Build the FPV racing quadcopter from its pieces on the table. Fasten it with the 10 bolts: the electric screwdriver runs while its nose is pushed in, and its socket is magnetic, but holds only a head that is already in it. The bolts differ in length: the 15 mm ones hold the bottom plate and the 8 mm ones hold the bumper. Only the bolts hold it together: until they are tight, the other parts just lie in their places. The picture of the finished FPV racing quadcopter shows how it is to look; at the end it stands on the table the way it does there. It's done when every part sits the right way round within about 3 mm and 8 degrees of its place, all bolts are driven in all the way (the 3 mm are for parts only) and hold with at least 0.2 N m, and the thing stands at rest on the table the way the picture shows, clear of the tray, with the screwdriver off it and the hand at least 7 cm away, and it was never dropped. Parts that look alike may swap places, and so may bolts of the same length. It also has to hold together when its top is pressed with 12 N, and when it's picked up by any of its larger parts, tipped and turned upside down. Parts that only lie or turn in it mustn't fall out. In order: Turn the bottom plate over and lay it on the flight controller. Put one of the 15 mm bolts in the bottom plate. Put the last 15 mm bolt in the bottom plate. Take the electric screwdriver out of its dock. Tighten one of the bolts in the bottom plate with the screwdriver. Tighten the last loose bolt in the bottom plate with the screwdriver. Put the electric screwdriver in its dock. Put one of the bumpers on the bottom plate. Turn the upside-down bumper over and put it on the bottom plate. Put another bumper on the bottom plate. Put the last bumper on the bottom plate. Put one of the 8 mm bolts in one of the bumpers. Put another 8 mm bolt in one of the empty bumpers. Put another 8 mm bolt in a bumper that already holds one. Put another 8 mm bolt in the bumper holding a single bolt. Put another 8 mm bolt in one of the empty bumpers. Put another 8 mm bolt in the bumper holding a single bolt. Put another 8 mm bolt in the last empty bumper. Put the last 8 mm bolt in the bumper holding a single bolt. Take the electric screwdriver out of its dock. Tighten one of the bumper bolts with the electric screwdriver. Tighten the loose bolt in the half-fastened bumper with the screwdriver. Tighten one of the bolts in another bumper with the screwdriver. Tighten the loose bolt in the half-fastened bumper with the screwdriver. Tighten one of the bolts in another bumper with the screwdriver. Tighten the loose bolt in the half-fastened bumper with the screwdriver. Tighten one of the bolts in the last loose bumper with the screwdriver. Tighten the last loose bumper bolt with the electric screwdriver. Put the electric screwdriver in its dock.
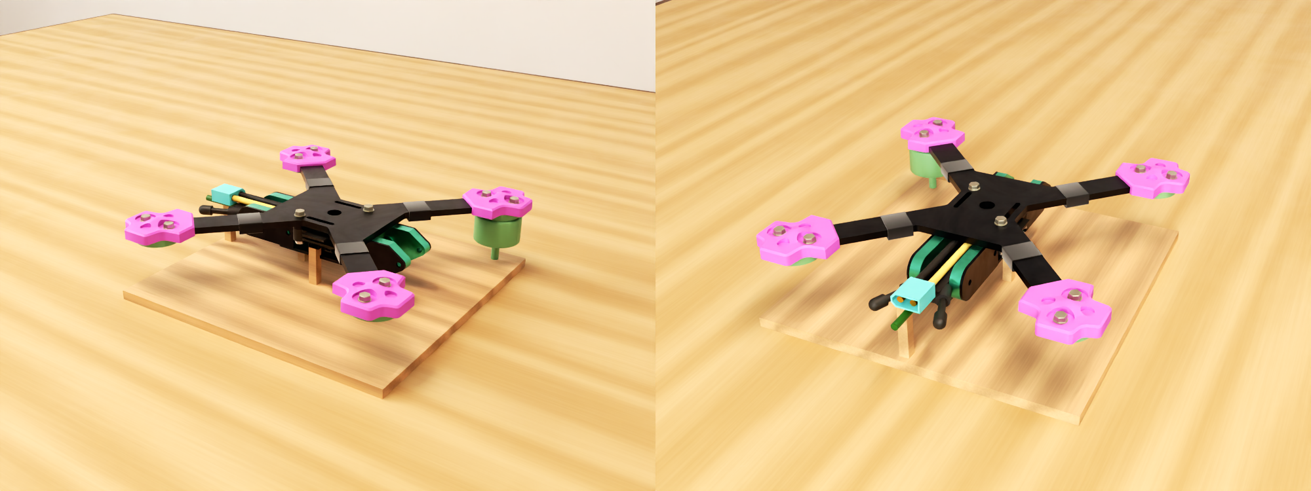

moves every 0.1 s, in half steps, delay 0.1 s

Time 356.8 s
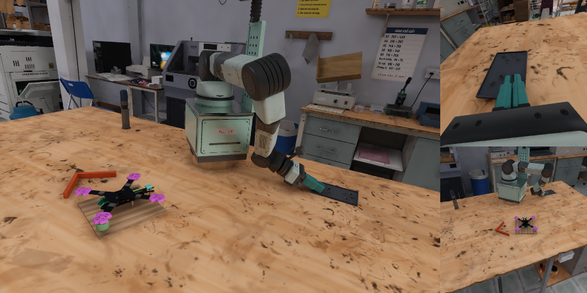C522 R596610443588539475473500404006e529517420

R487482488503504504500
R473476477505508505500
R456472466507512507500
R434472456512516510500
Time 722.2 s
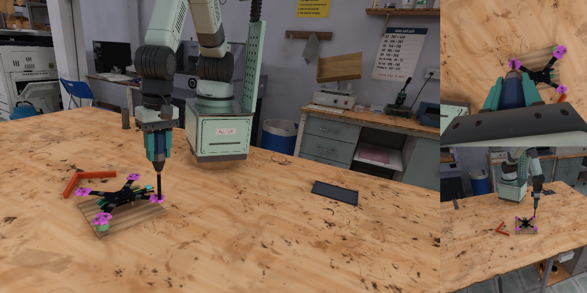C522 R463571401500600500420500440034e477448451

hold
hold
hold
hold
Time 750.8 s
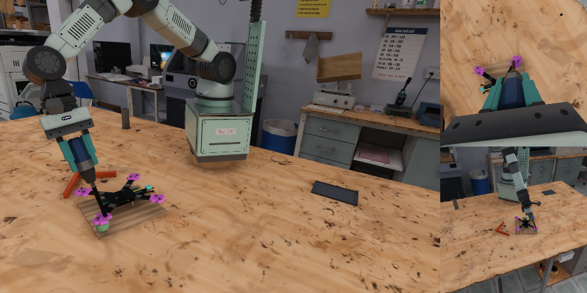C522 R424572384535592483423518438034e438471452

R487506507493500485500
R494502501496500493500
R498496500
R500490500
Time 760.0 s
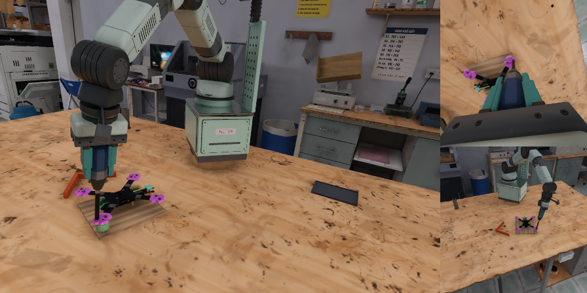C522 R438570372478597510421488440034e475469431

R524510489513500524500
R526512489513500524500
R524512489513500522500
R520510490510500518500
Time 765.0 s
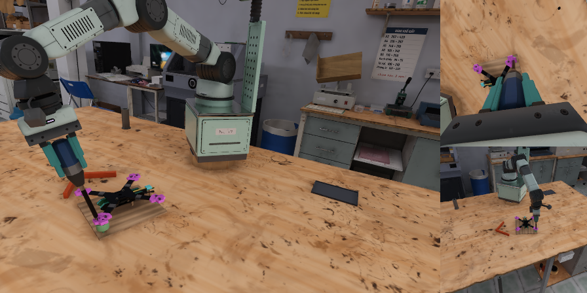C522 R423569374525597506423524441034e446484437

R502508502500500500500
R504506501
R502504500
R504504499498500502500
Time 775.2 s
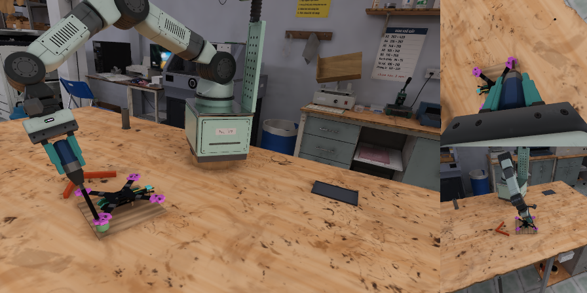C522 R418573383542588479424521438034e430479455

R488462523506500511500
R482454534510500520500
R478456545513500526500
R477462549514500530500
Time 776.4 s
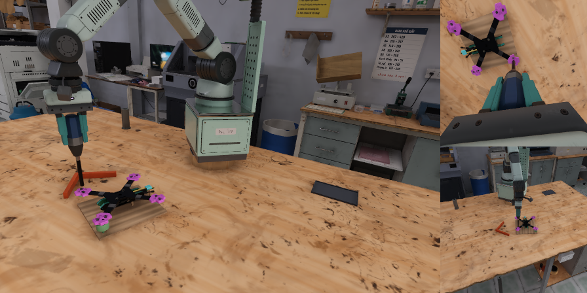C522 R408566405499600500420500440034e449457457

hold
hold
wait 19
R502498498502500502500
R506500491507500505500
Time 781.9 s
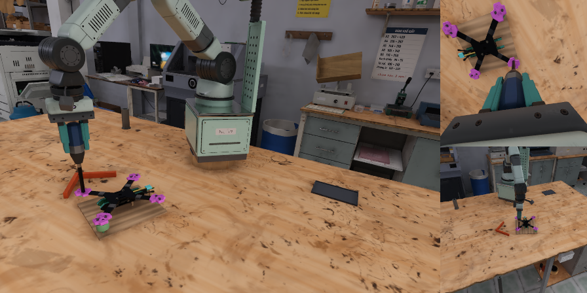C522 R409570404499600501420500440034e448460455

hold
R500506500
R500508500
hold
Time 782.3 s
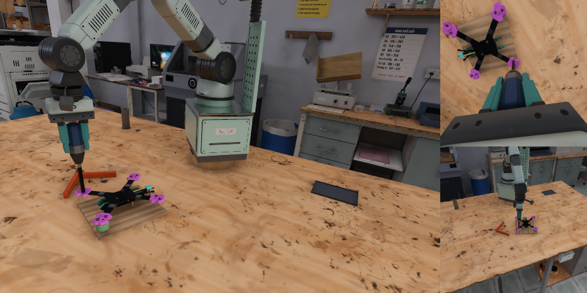C522 R409570403499600501420500440034e448460454

hold
hold
R500506502
hold
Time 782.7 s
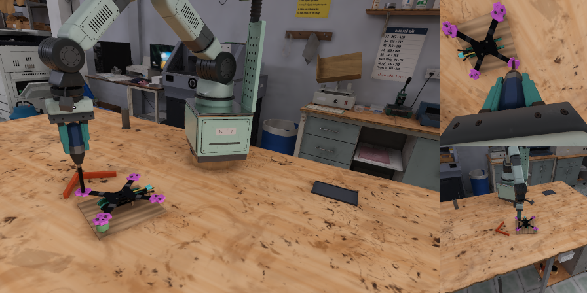C522 R409570403499600501420500440034e448460454

R500508502
hold
hold
hold
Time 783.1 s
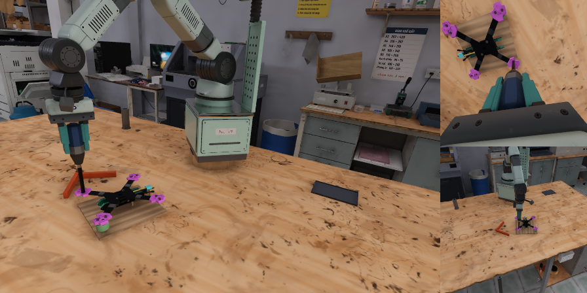C522 R409571404499600501420500440034e448460455

hold
hold
hold
R502506500
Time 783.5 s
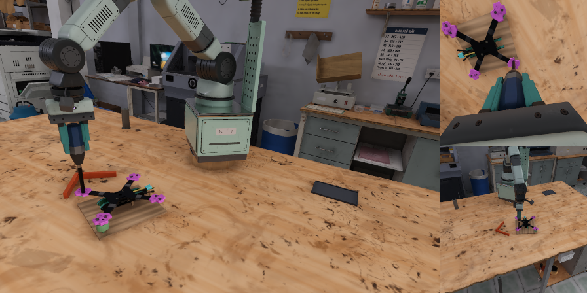C522 R409571404499600501420500440034e448460454

hold
hold
R500508500
hold
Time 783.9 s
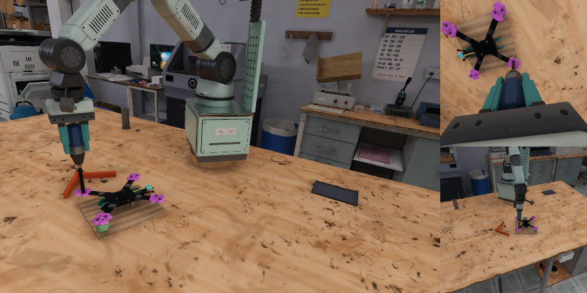C522 R410571403499600501420500439034e448460454

hold
hold
hold
hold
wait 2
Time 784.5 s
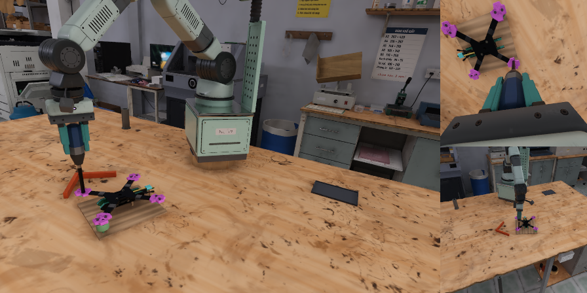C522 R409571403499600501420500440034e448460454

hold
hold
hold
hold
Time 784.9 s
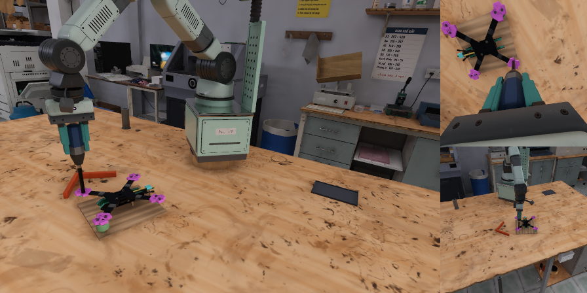C522 R409571403499600501420500440034e448460454

hold
hold
hold
hold
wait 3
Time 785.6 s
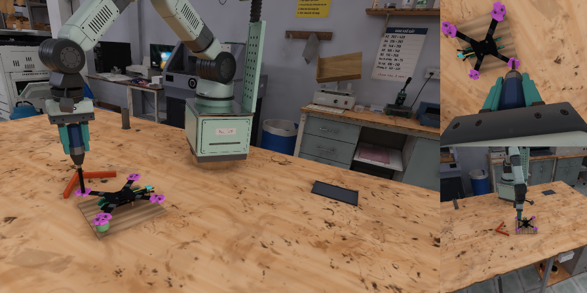C522 R409571403499600501420500440034e448460454

hold
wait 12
R500506502498500498500
R497504505495500495500
R490504510492500491500
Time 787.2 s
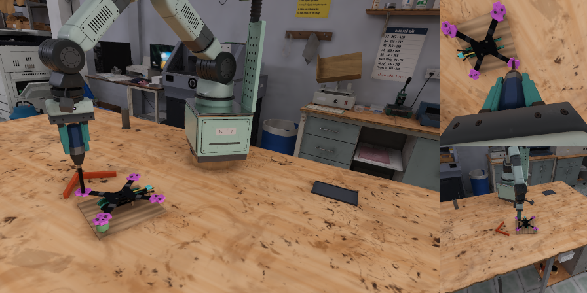C522 R409571404500600500420500440034e447460455

R483506516487500484500
R477508519482500479500
R478508521482500479500
R480508520482500479500
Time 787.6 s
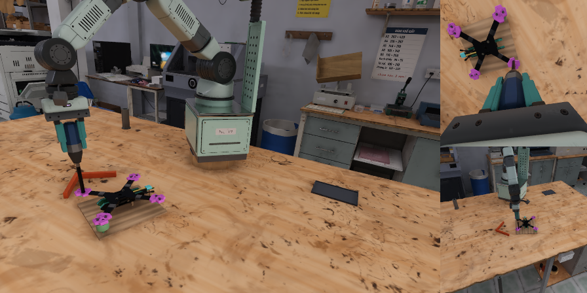C522 R406571406510599492420503440034e440461462

R480510520482500479500
R479510518482500479500
R479510518481500477500
R481510518484500479500
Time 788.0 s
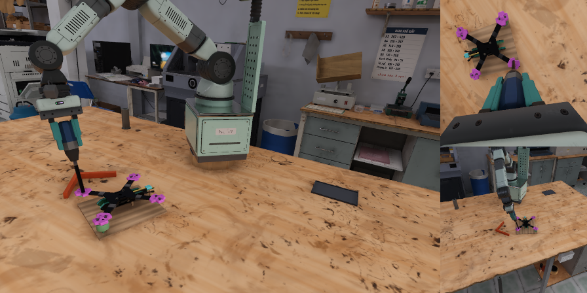C522 R401572410524595479421507439034e429466472

R486508513487500484500
R491504508492500489500
hold
R500494500
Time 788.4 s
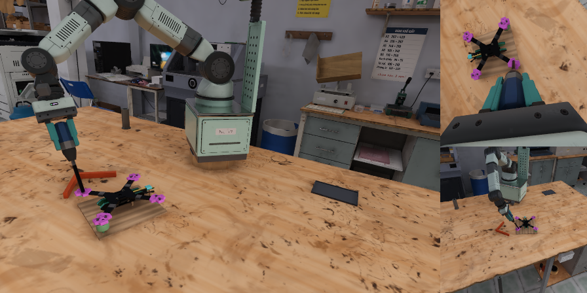C522 R398573413535589470422510439034e422472479

R500488500
R500482498500500500500
R502474498505500507500
R509470494513500514500
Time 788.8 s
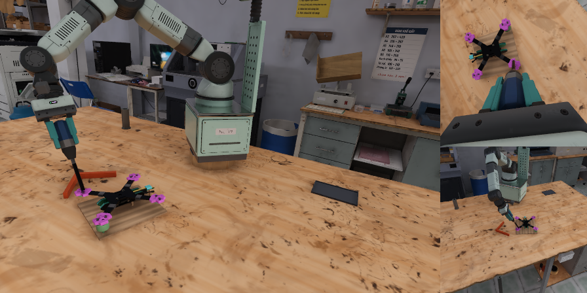C522 R398571413535589470422510439034e424470478

R513470491518500521500
R516474489521500524500
R516482491522500526500
R518488490522500526500
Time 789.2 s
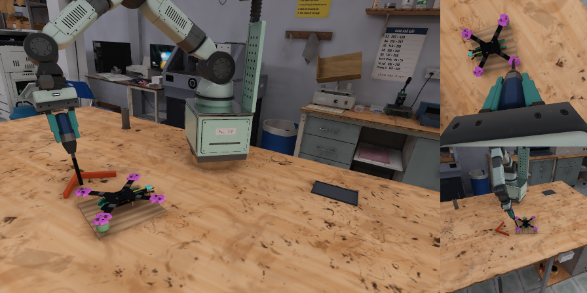C522 R400566412523595481420507440034e432463472

R518494490524500526500
R518500488521500524500
R513502491516500519500
R507502496511500512500
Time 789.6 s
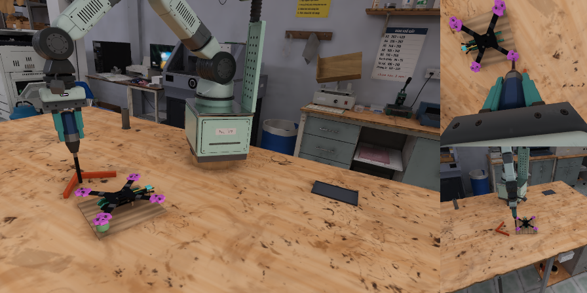C522 R404565410505600496420502440034e443458462

hold
hold
hold
hold
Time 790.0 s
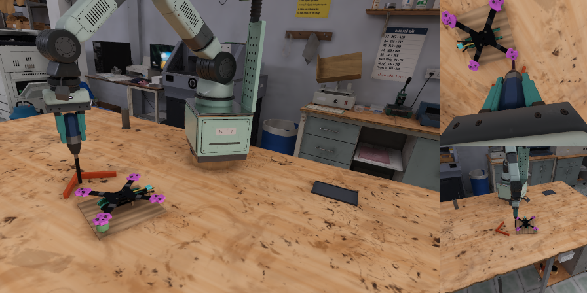C522 R405566409500600501420500440034e446457459

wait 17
R500500498
R507500493503500505500
R515502485509500513500
R530506478514500520500
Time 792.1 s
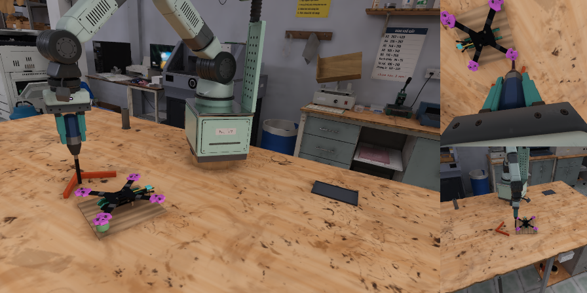C522 R406566408496600503420499440034e449457457

R537510472517500525500
R535512473517500525500
R530512476515500522500
R518512486511500514500
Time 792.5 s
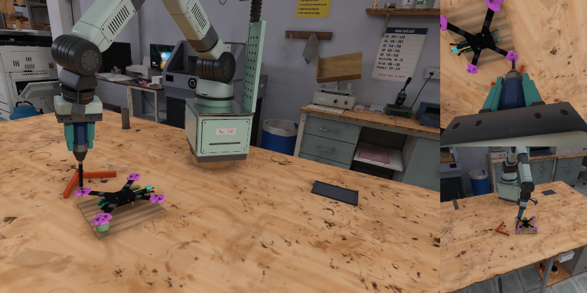C522 R413569403480597515420492440034e461459446

R507510495
R500510500
R500512502
R500510502
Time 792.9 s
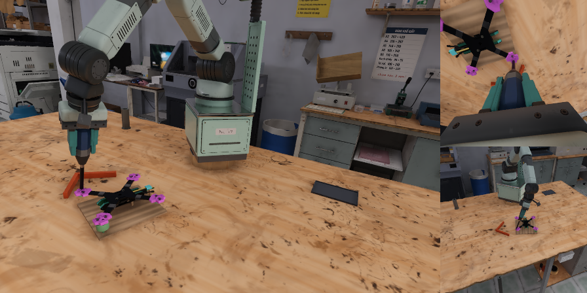C522 R414571402476595518421491440034e463461443

R500508500
R496506503495500493500
R491502506492500489500e468496523
R485500509489500484500
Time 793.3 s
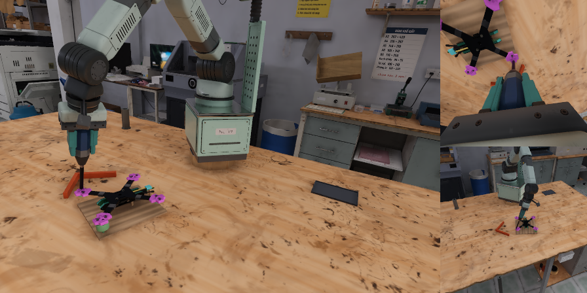C522 R413571403479596516420492440034e460460445

R480500514486500480500
R477500517484500479500
R477502519481500477500
R479504516486498480500
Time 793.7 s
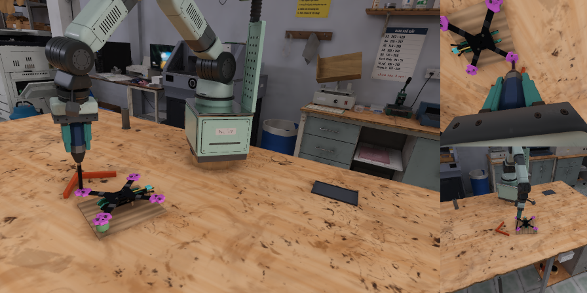C522 R409570405491599507420497440034e453459451

R484504511489500486500
R491506506495500493500
R498506502
hold
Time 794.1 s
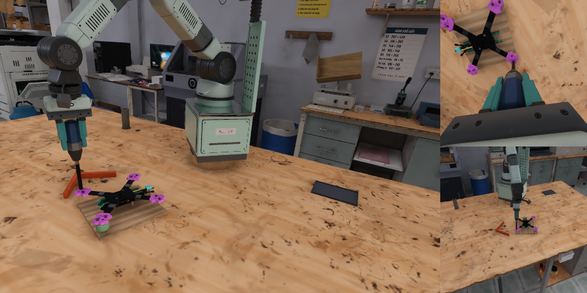C522 R406570407500600500420500441034e445459458

hold
hold
hold
hold
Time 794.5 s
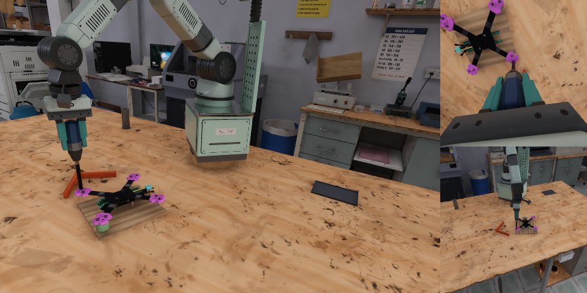C522 R406570407499600500420500440034e445459458

hold
hold
hold
hold
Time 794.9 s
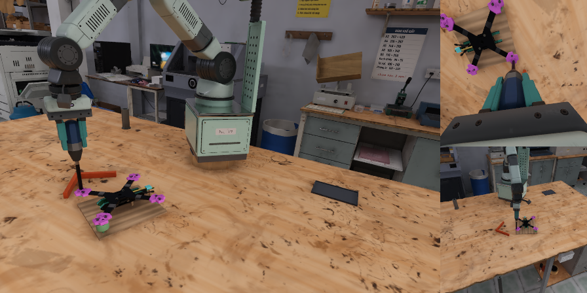C522 R406570407499600500420500440034e445459458

hold
hold
R500506500
hold
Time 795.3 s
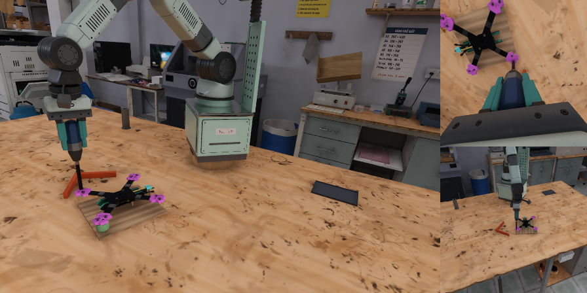C522 R406570407499600500420500440034e445459458

R500506498
hold
R500506500500500500500
R500506500
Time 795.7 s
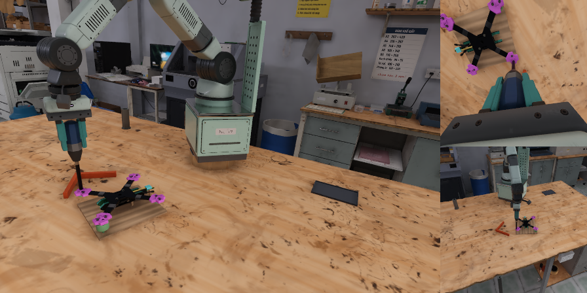C522 R406570407500600501420500440034e445460457

hold
R502508500
hold
hold
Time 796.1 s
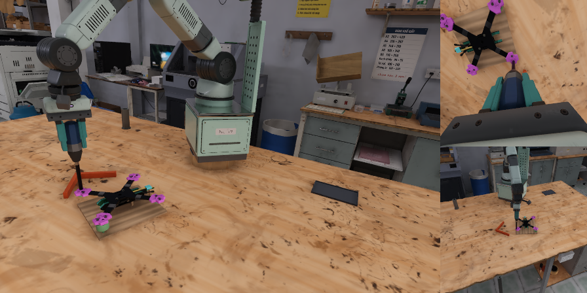C522 R406571407499600501420500440034e445460457

R500506500
hold
hold
hold
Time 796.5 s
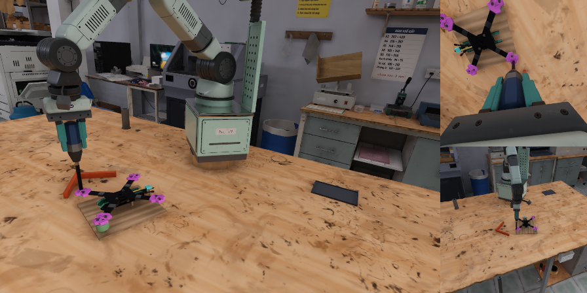C522 R406571407500600501420500440034e445460457

hold
R500508502
hold
hold
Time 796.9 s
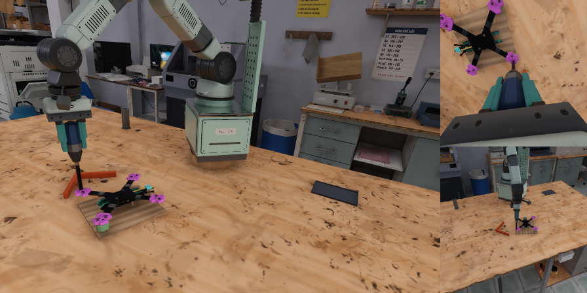C522 R406571407500600501420500440034e445460457

R502506500
hold
R500506500
hold
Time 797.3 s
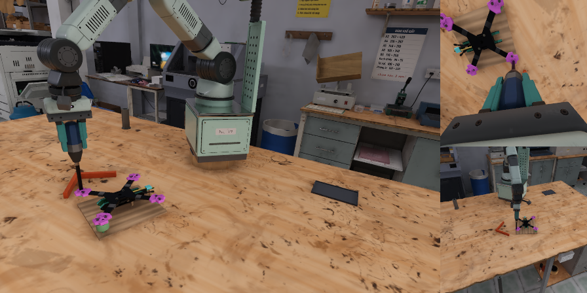C522 R406571407499600501420500440034e445460457

R500508500
hold
hold
hold
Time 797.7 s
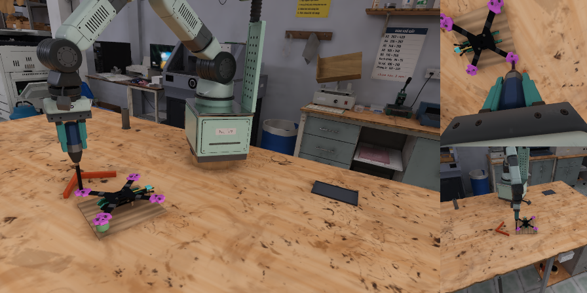C522 R406571407500600501420500440034e445460457

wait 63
R498506502498500498500
R493504505493500495500
R488506513487500488500
R483508518484500483500
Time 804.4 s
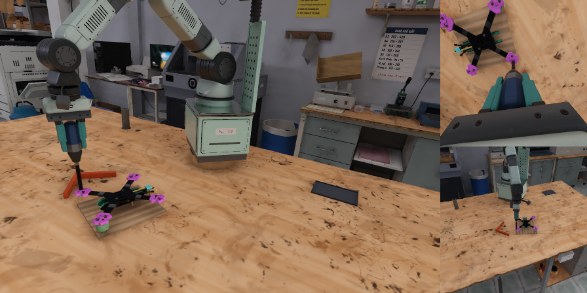C522 R405571408502600498420501440034e442460460

R480508522482500479500
R478508523480500480500
R478510523480500480500
R478512521482500479500
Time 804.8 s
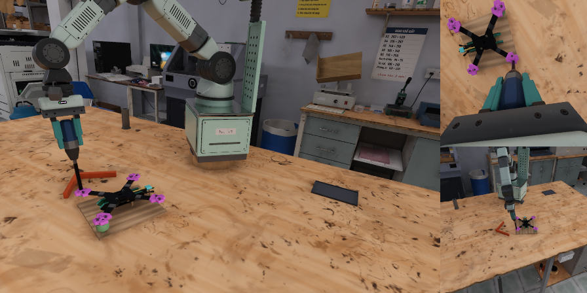C522 R401571412517597484420504440034e431464471

R477512519482500479500
R478514521482500479500
R481512518482500483500
R486508513487500488500
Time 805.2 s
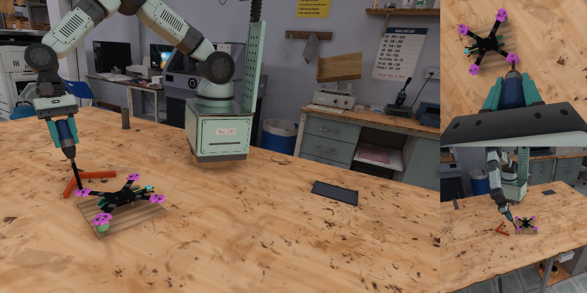C522 R396573416531591472421508439034e422471481

R493502505493500493500
R496498503
R500494500
R500488500500500500500
